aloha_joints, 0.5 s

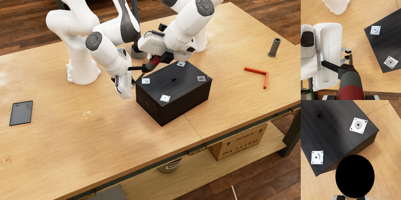R joints -36 -15 44 147 51 54 -91, 473 -233 235, -2 46 -89, 90 -38 -22, 13. L joints 26 34 19 67 22 85 -156, 544 -156 388, -40 -35 -85, 16 88 -44, 35. Camera 1279 -528 998, -64 30 -71, 43 91 0
[0.449, 0.594, 0.327, 1.167, 0.386, 1.489, -2.718, 0.44, -0.620, -0.270, 0.772, 2.573, 0.882, 0.934, -1.585, 0.16]

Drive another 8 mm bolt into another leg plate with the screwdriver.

[0.444, 0.579, 0.327, 1.182, 0.387, 1.483, -2.726, 0.00, -0.684, -0.348, 0.718, 2.604, 0.837, 1.016, -1.597, 0.16]
